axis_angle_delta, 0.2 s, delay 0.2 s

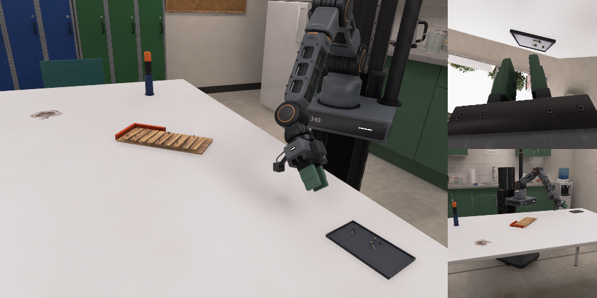R 637 78 74, 54 58 -61, -84 38 -39, 21. Base. Camera 1357 215 469, -80 -43 -41, -49 87 3

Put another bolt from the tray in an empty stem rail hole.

position: 4.0 8.3 -1.0; rotation: 0.60 0.23 -0.76 23.1
